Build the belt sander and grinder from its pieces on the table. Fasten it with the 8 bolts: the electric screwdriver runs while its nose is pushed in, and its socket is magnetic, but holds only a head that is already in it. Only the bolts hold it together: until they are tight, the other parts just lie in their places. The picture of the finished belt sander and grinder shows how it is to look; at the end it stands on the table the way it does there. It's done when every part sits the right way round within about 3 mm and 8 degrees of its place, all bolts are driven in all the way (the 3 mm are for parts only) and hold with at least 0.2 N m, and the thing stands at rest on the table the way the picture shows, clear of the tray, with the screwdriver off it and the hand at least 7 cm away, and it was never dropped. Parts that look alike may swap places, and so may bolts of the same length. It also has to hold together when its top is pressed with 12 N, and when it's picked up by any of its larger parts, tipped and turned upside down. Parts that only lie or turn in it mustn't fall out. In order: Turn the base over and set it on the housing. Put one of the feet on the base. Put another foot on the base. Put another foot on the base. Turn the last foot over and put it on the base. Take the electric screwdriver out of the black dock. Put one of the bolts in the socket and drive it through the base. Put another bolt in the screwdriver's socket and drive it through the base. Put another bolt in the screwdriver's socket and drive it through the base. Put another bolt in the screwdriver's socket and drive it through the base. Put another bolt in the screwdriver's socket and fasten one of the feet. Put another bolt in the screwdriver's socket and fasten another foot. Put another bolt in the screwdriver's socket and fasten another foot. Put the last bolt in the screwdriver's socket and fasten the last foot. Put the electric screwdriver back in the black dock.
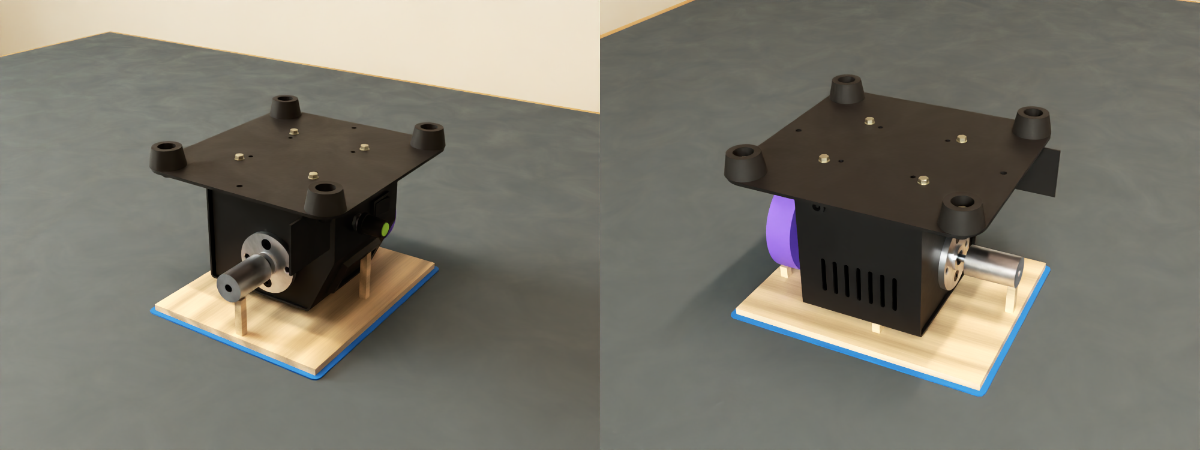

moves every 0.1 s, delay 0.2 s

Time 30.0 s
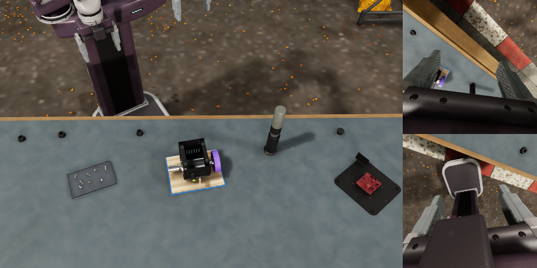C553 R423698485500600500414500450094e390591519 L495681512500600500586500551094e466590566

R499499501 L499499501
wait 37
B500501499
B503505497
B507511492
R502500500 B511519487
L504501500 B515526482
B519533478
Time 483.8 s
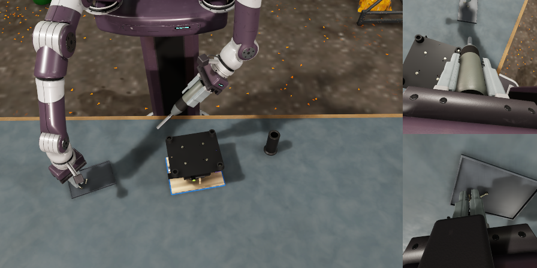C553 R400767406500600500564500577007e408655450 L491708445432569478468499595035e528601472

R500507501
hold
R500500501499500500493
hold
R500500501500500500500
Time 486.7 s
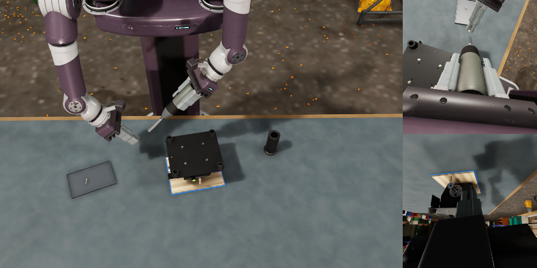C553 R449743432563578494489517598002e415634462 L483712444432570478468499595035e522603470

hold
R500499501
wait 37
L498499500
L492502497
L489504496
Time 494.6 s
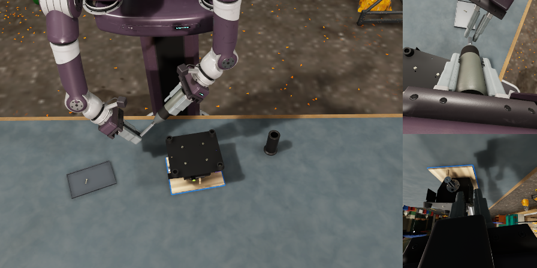C553 R451742433565576494487519597018e415634462 L477715442432569478468499595035e517606467

hold
R494504498499498501500 L504495503
R487509494497495503500 L509490504
R479511490493489508500 L512484504501500496500
R473510486489483513500 L513479503503500490500
R470509485487479516500 L512472503506501484500
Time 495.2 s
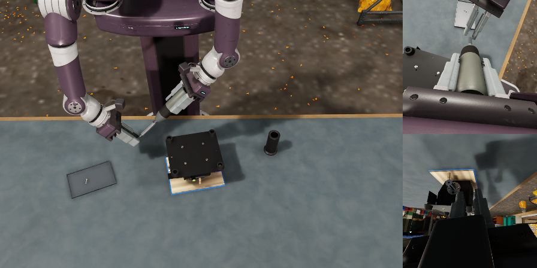C553 R448744432564577495483521596018e414636462 L479713443431569478468499595035e519605468

R469508484487477517494 L512467503507501480500
R469508484489476517500 L515468501507500478500
R470508484491476517500 L518472498507500478500
R471508483492476517500 L524480495506500478500
R471508483493475517500 L531489493505499478500
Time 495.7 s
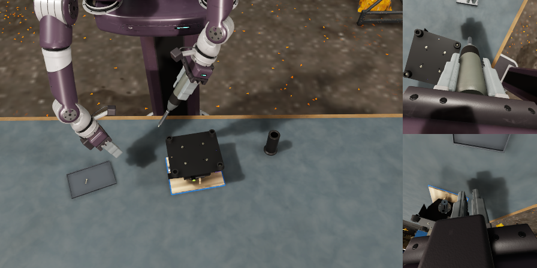C553 R432750423542591497442530576012e412637459 L487699444457589488469498595035e514586484

R470507484494474517500 L534494493505499480500
R470507484496473517500 L533497494505500483500
R471506484498475516500 L530498495503500487500
R472504484498479514500 L526499496501500492500
R478506487499486510500 L519500497
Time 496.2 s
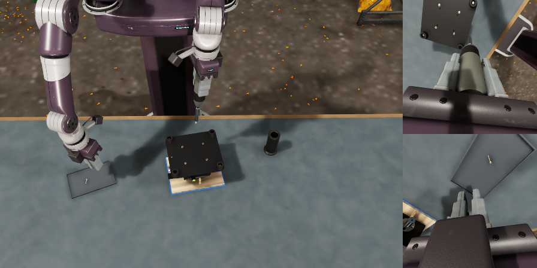C553 R416754414514599500407514535012e413641455 L503694441493600500468498595035e511584487

R485509491 L512502499
R491513495 L506504500
R495517499 L502505500
R499518501 L500503500
R501515502 L500500501
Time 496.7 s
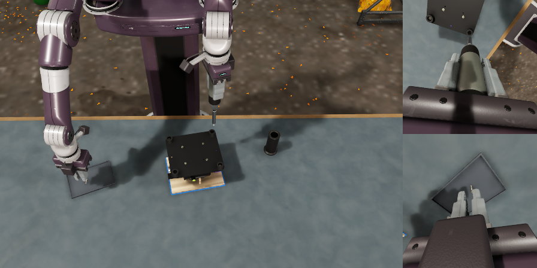C553 R406759407501600501401501514012e411649452 L512695440500600501468499595035e514585485

R501509501
hold
hold
hold
R500499501
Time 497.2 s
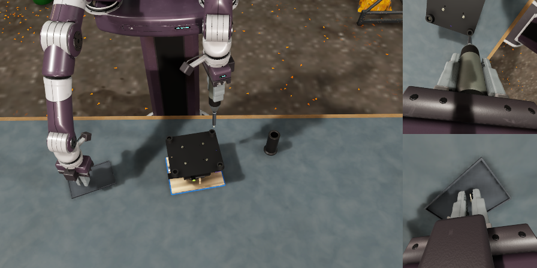C553 R405767407500600500401500515012e411656452 L512697439500600501468499595035e514586484

hold
hold
hold
hold
hold
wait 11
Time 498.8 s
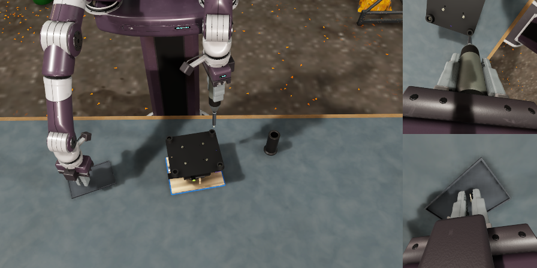C553 R405766407500600500401500515012e411656452 L512697439500600501468499595035e514586484

hold
hold
hold
hold
hold
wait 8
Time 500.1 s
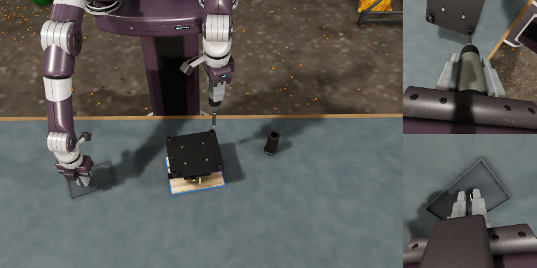C553 R405766407500600500401500515012e411656452 L512697439500600501468499595035e514586484

hold
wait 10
L499500500
L497501499
L496501499
L497502500
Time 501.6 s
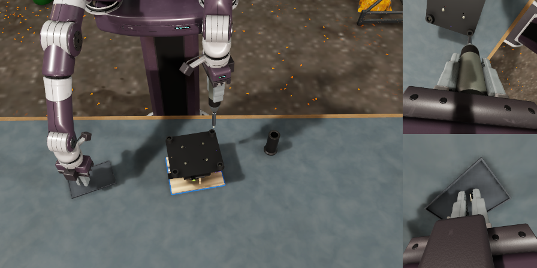C553 R405766407500600500401500515012e411656452 L511697439500600501468499595035e514586483

L498503501500500500500
L500503502
L500503502
L500504501
L500504501
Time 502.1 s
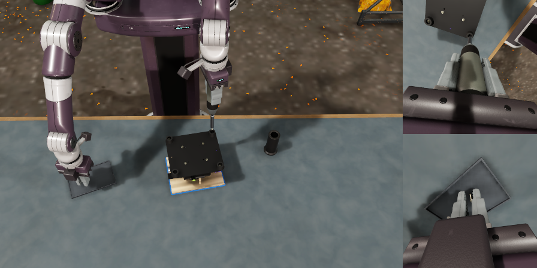C553 R405766407500600500401500515012e411656452 L510699439500600501468499595035e513587482

L501503501
L501503501
L500502501
L500501502
L500500502
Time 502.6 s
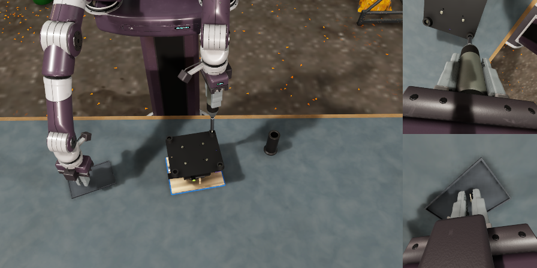C553 R405766407500600500401500515012e411656452 L510703439500600501468499595035e513589479

L501500501
L501500501
L500500501
L500500502
L500500502
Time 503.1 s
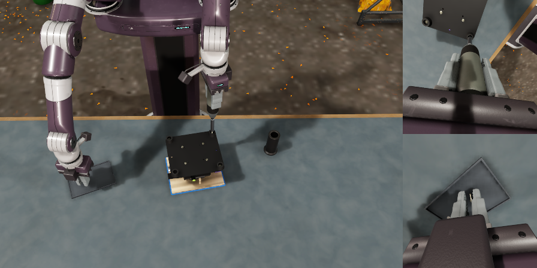C553 R405766407500600500401500515012e411656452 L510704439500600501468499595035e513589479

L499499502
L499499503
hold
L500499502
L500500501
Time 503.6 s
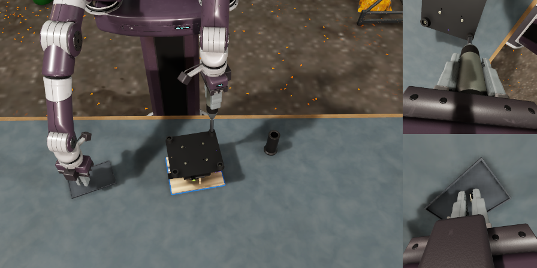C553 R405766407500600500401500515012e411656452 L510705439500600501468499595035e512590478

L500501501
L500500501
hold
hold
hold
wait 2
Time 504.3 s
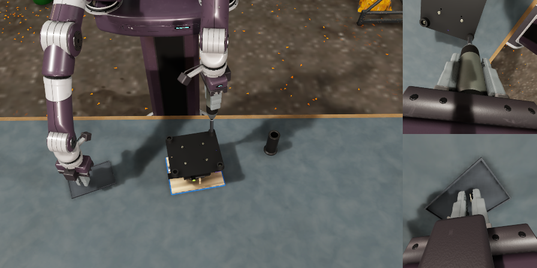C553 R405766407500600500401500515012e411656452 L510705439500600501468499595035e512590478

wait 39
L500500502
L500502502
L500503501
hold
hold
hold
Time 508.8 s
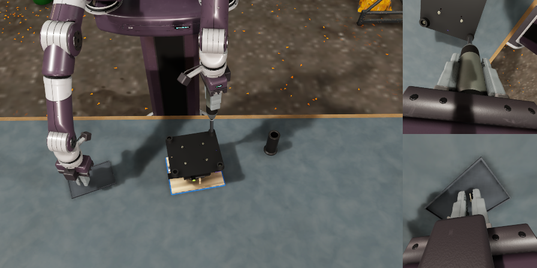C553 R405766407500600500401500515012e411656452 L510706439501600501468499595035e512590477

L500502502
hold
L500502503
hold
hold
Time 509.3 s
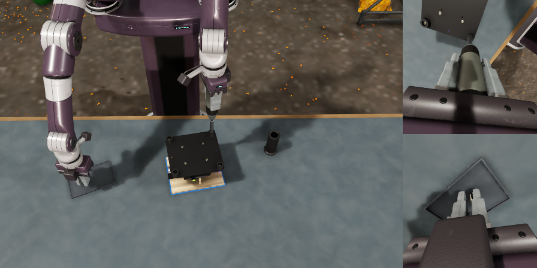C553 R405766407500600500401500515012e411656452 L510706439501600500468500595035e512590477

L500503503
hold
hold
hold
hold
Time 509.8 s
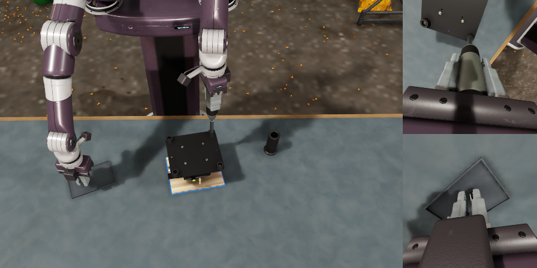C553 R405766407500600500401500515012e411656452 L510706439501600500468501595035e512591477

hold
hold
hold
hold
L501502502
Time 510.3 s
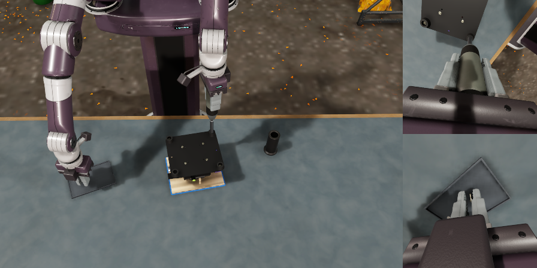C553 R405766407500600500401500515012e411656452 L510706439501600500468500595035e512591477

L501503502
hold
L500502503
hold
L500499503
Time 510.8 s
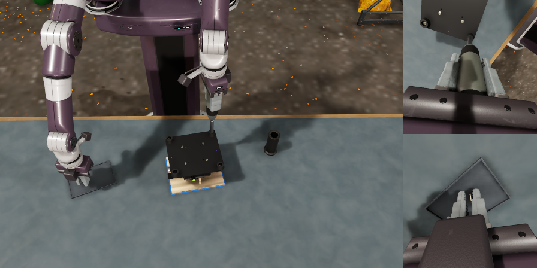C553 R405766407500600500401500515012e411656452 L510707439500600500468500595035e512591477

L500495503
L500495503
L500496502
hold
hold
